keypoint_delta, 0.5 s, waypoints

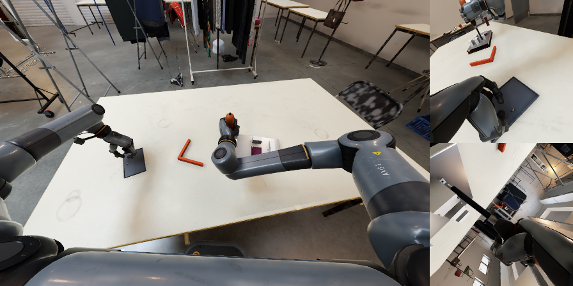R 103 414 460, 73 3 68, -68 2 73, 0, tips 38 58 105, 24 37 69, 6 36 69, -13 33 63. L -422 572 384, -10 97 -24, -98 -14 -16, 4, tips 17 -32 108, 25 -61 109, 6 -44 75, -13 -40 67. Base. Camera 605, 0 77 64, 100 0 0

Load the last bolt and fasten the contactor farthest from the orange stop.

R503504495500501499500501499t499502499i499509487m503509489r502511491 L501521488503500496503500498t500500500i500501500m500500500r500500500 B500500500
